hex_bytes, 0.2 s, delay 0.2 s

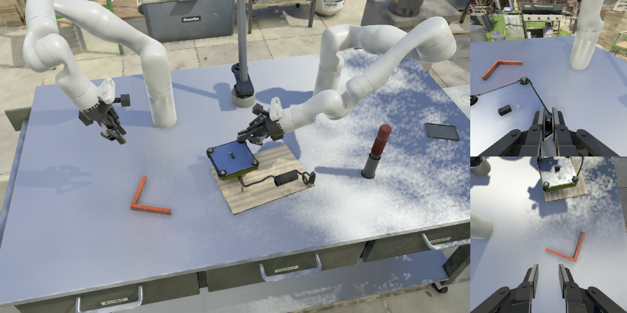R -342 823 838, 34 94 7, 20 1 -98, 31. L 34 933 944, -83 54 14, 15 -3 99, 11. Camera 1064, 0 74 67, 100 0 0

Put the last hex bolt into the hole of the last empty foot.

800800800800800800A237FB8017FC800800800EC3
